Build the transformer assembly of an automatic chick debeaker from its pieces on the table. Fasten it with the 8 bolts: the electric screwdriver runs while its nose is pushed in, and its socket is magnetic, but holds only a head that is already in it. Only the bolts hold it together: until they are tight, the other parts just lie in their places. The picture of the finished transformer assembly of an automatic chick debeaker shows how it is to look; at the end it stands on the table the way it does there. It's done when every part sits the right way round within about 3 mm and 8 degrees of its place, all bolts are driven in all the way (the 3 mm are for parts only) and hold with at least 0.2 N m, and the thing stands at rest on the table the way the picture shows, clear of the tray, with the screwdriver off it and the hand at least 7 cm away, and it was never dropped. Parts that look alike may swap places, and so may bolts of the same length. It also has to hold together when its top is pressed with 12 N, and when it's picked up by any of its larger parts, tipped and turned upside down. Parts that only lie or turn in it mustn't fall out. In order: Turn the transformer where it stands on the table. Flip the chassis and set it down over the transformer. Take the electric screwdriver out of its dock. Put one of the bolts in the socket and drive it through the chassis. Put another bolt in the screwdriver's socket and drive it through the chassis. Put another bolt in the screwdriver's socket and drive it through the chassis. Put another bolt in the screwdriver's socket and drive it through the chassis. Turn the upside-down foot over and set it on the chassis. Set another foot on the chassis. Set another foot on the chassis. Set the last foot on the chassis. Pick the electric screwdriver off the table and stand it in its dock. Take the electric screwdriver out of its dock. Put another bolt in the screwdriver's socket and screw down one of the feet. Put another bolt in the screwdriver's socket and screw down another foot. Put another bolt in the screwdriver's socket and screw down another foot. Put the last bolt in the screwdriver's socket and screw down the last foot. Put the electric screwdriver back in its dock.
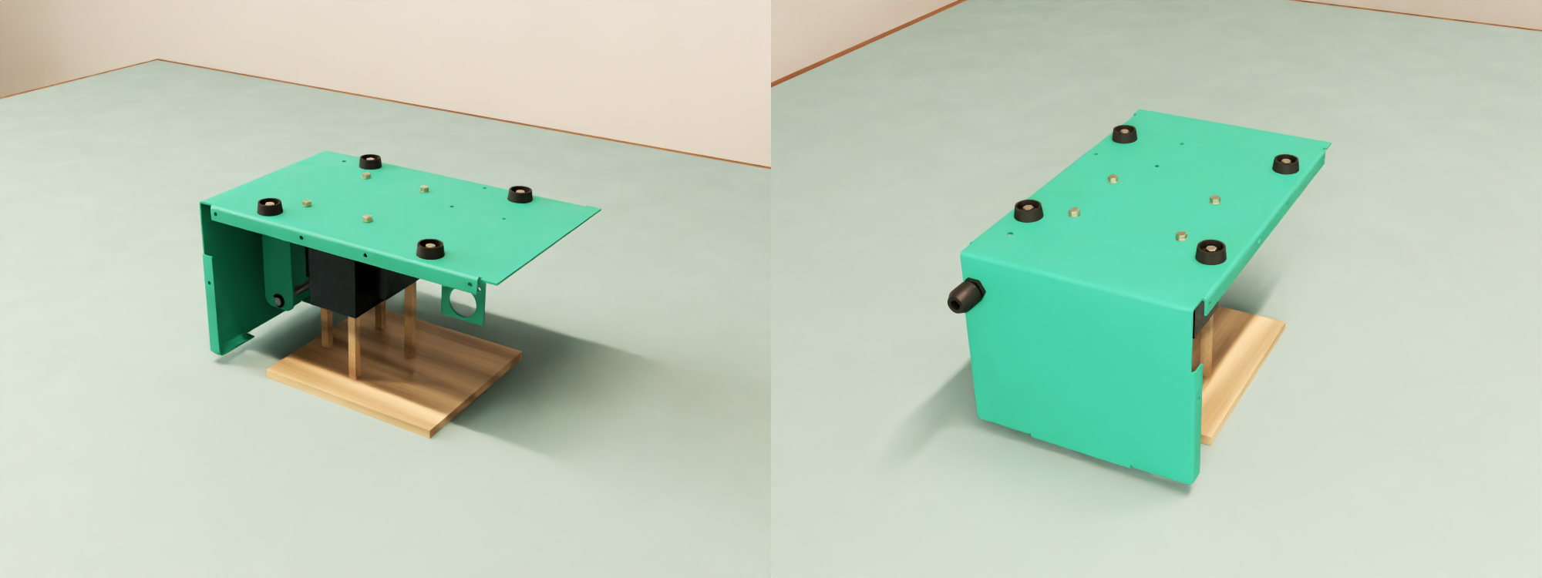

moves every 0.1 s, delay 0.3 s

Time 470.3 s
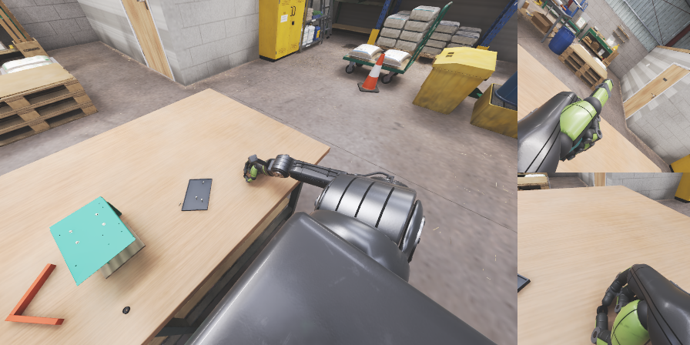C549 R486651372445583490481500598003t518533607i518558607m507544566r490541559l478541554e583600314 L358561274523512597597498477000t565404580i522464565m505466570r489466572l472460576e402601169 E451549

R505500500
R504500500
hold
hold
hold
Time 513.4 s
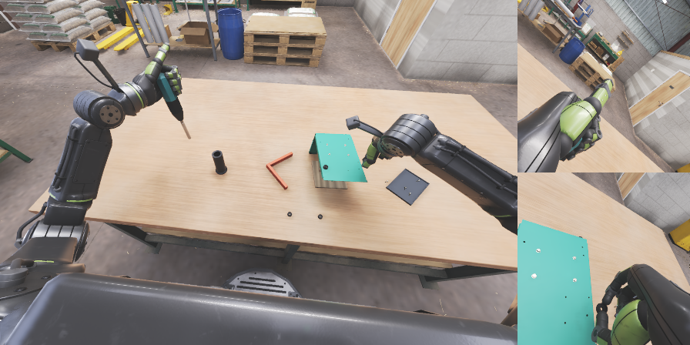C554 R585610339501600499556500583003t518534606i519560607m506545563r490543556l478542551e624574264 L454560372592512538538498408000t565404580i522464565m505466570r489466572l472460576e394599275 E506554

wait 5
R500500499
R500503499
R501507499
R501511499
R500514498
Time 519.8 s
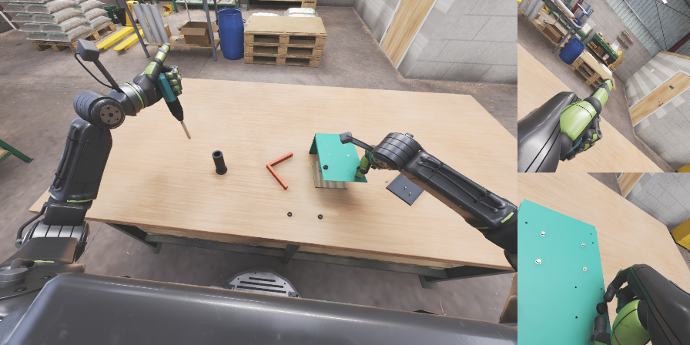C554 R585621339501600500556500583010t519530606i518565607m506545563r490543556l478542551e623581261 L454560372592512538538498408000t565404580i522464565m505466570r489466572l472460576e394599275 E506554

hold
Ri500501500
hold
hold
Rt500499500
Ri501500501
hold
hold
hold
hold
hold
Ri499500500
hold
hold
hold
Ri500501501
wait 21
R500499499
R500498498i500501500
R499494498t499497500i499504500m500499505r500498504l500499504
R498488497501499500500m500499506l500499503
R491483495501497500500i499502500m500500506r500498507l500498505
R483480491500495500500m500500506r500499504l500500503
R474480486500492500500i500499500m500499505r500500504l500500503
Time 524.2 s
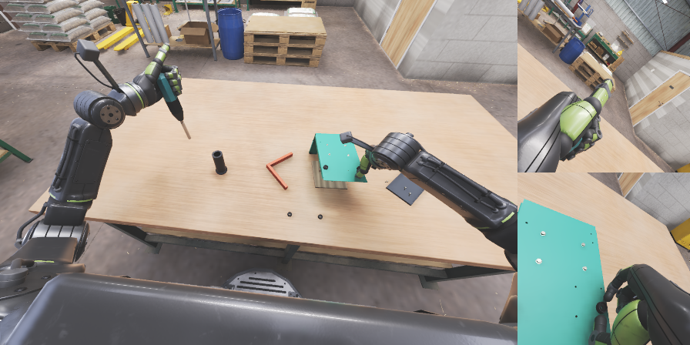C554 R585621338501600499556500583012t518529606i518567608m506545564r490543557l478541552e623581261 L454560372592512538538498408000t565404580i522464565m505466570r489466572l472460576e394599275 E506554

R466481483500489500500m500499504r500500502
R460485480500488500500r500499503l501499503
R458490478500487500500
R457495477500487501500e488505516
R456498477499486501500
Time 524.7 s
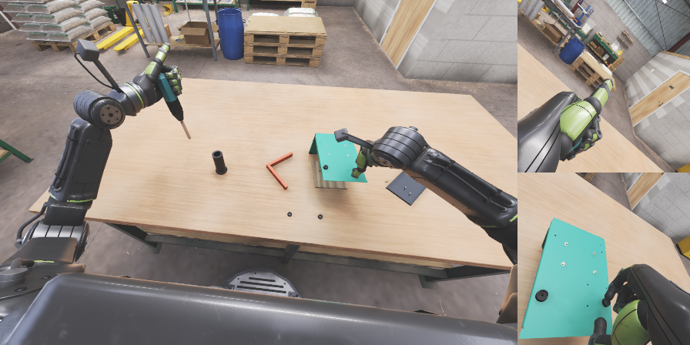C554 R574611333501600500545499589014t518526606i517568608m506543573r490541564l478540557e622580264 L454560372592512538538498408000t565404580i522464565m505466570r489466572l472460576e394600275 E506554

R458504479499487500500
R462511481500488500500
R467520482500490501500
R473529484500492501500
R479537487500493501500
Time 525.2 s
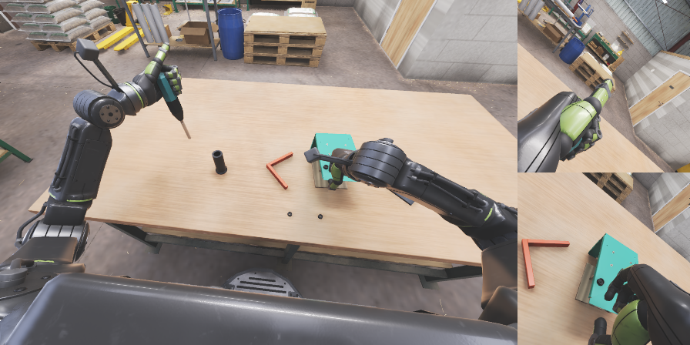C554 R551609322501600500522500597014t518526606i517568608m506543574r490540566l479539559e614584273 L454560372592512538538498408000t565404580i522464565m505466570r489466572l472460576e394599275 E506554

R482542490500494500500e493518491
R485541492500495500500
R488536493500496501500
R491527494500497501500
R494518495501498500500
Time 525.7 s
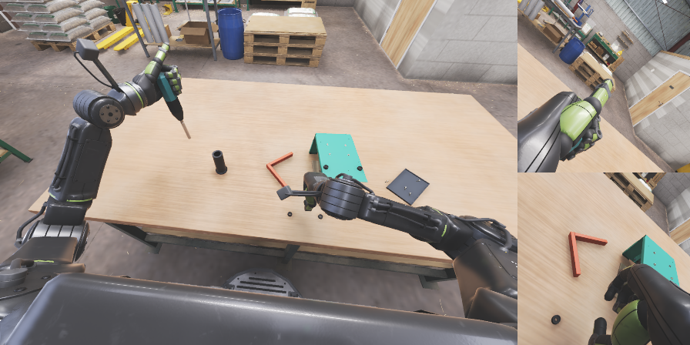C554 R536626314500600500507500600014t518526606i517568608m506543574r490540566l479539559e608594272 L454560372592512538538498408000t565404580i522464565m505466570r489466572l472460576e394599275 E506554

R497510497
hold
R501499499
hold
hold
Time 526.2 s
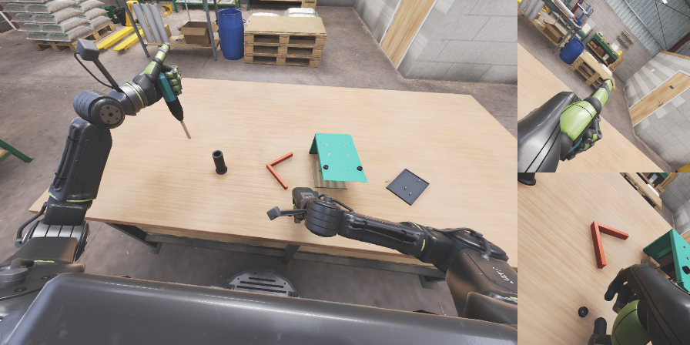C554 R531640312500600500502499600014t518526606i517568608m506543574r490540566l479539559e605600268 L454560372592512538538498408000t565404580i522464565m505466570r489466572l472460576e394599275 E506554

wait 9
R500501499t500502500i500498500
R499504499t500504499i501496499m500500498r500501498l500500499
R498507499t500506498i501494498m500500497r500500497l500500497
R498511500t500506498i501494498m500500497l501500497
R497514500t500498501i500502501m500500502r500500502l500500501
R497515500i499504502m500500502r500500502l500500502e497503500
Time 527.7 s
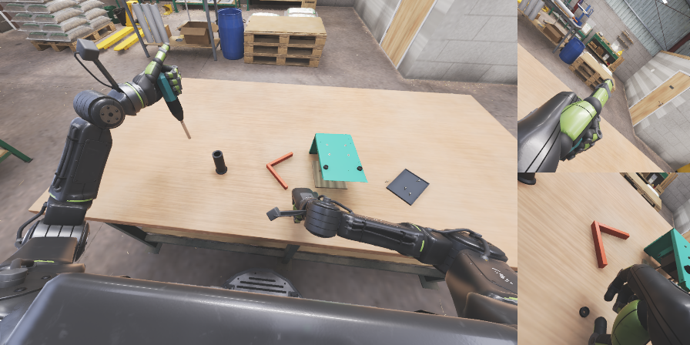C554 R531641312500600501502499600012t518528606i517566608m506543574r490540566l479539559e605600268 L454560372592512538538498408000t565404580i522464565m505466570r489466572l472460576e394599275 E506554

R498514500m500500502
R499510500m500500501r500500501l500500501
R500506499
R500503499
R501501499
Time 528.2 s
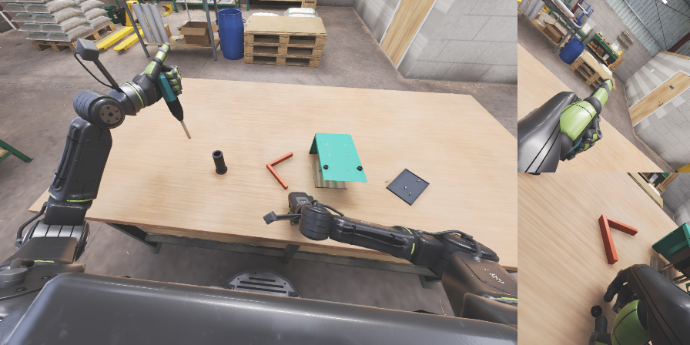C554 R529648313500600501502499600011t518528606i517566608m506543573r491540565l479539559e604603267 L454560372592512538538498408000t565404580i522464565m505466570r489466572l472460576e395599275 E506554

R501500499
hold
hold
hold
hold
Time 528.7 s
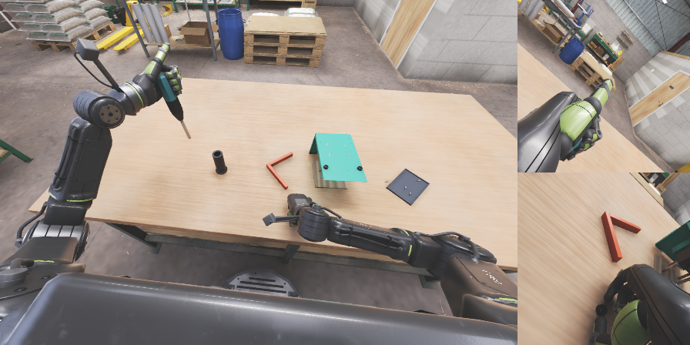C554 R529651313500600501502499600012t518528606i517566608m506543574r491540566l479539559e603603267 L454560372592512538538498408000t565404580i522464565m505466570r489466572l472460576e395599275 E506554

R501500499
R501501499
R501502499
R501502499
hold
R501501499499500500500t500501500i500499500
Rt500502500
Rt500504499i500497499m500500498r500500498l500500499
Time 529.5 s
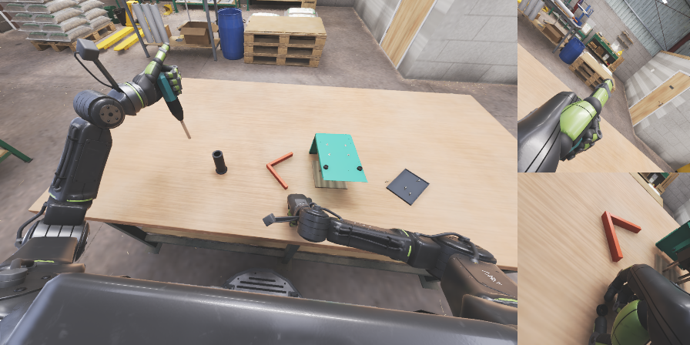C554 R529651313500600501502499600012t518528606i517566607m506543574r491540566l479539559e603604267 L454560372592512538538498408000t565404580i522464565m505466570r489466572l472460576e395599276 E506554

Rt500506498i501495498m500500497r500500497l501500497
R500500498i501495498m500500497
R500500498t500504499m500500497r500500497l501501497
Rt500503499i500497500m500500497r500500497l500500498
R501500499m500500497l500500498
